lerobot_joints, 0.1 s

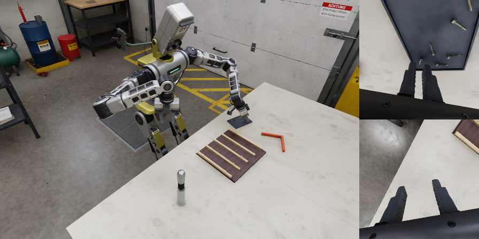R joints 102 72 -76 123 -72 109 -76, 328 -291 308, 0 0 -100, 76 65 0, 44. L joints 63 52 -89 100 -141 79 -75, 488 316 33, 35 36 -86, -72 70 0, 12. Torso joints 399. Base. Camera 929 -897 1011, -51 59 -63, 76 65 0
{"right_j1.pos": 102.0, "right_j2.pos": 72.4, "right_j3.pos": -76.4, "right_j4.pos": 123.3, "right_j5.pos": -72.3, "right_j6.pos": 108.5, "right_j7.pos": -75.9, "right_grip.pos": 40, "left_j1.pos": 63.1, "left_j2.pos": 51.7, "left_j3.pos": -88.8, "left_j4.pos": 100.1, "left_j5.pos": -140.7, "left_j6.pos": 78.7, "left_j7.pos": -75.4, "left_grip.pos": 11, "t1.pos": 398.8, "forward.pos": 0.0, "left.pos": 0.0, "turn_left.pos": 0.0}

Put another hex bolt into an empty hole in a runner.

{"right_j1.pos": 102.0, "right_j2.pos": 72.4, "right_j3.pos": -76.4, "right_j4.pos": 123.3, "right_j5.pos": -72.2, "right_j6.pos": 108.5, "right_j7.pos": -75.9, "right_grip.pos": 40, "left_j1.pos": 62.2, "left_j2.pos": 51.1, "left_j3.pos": -89.2, "left_j4.pos": 99.0, "left_j5.pos": -141.5, "left_j6.pos": 77.7, "left_j7.pos": -75.0, "left_grip.pos": 11, "t1.pos": 398.8, "forward.pos": 0.0, "left.pos": 0.0, "turn_left.pos": 0.0}
